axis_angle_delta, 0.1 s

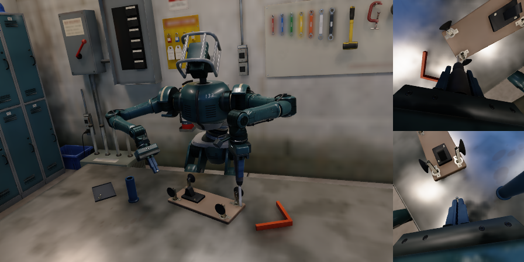R 441 -126 86, 30 53 -79, 87 -49 0, 2. L 534 298 165, 2 -2 -100, -86 -50 -1, 35. Base. Camera 1493 541 677, -87 -36 -32, -35 93 -10

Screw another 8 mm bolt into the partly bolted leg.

right position: 0.0 0.0 -0.1; rotation: -0.46 0.84 -0.30 0.2; gripper: 0.0
left position: 0.0 0.1 -0.5; rotation: 0.72 0.69 0.08 0.4; gripper: 0.0
base: 0.0 0.0 0.0
